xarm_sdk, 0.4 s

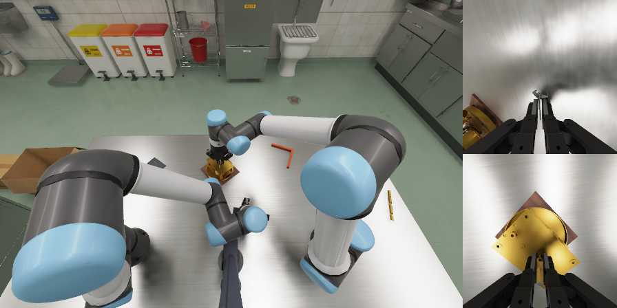R 426 46 111, -1 0 -100, -11 -99 0, 9. L 198 -56 30, 41 8 -91, -90 19 -39, 6. Camera -86 -1 856, 60 -1 -80, -2 -100 0
right.set_servo_cartesian([426.4, 46.0, 111.2, 179.8, 0.6, -6.2])
right.set_gripper_position(89)
left.set_servo_cartesian([197.6, -56.3, 29.9, -157.0, 8.9, -98.3])
left.set_gripper_position(62)

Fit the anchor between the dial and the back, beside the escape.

right.set_servo_cartesian([426.4, 46.1, 111.2, 179.7, 0.6, -6.2])
right.set_gripper_position(0)
left.set_gripper_position(4)
